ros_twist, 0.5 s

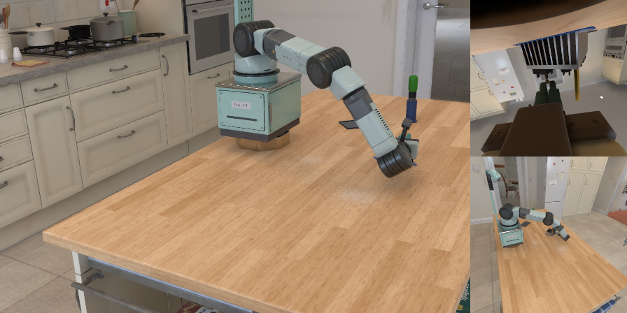R 515 -6 87, -15 99 -2, -99 -15 0, 6. Camera 955 -1665 642, -51 79 -34, 85 53 -4

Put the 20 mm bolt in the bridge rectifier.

twist: {linear: {x: -0.001, y: -0.001, z: -0.007}, angular: {x: 0.00, y: 0.00, z: 0.00}}
gripper: {position: 0.000}
